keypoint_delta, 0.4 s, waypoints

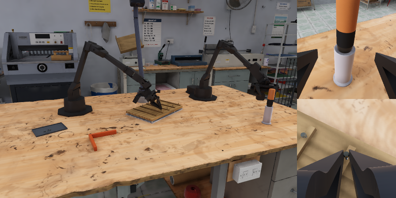R 71 417 1195, 57 81 -11, -17 -2 -98, 6. L 674 333 1167, -25 34 -91, -96 -1 27, 63. Camera 1230, 0 29 96, 100 -1 0

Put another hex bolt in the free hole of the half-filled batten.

R500505498500500498503500509 L500500500500500500500499500
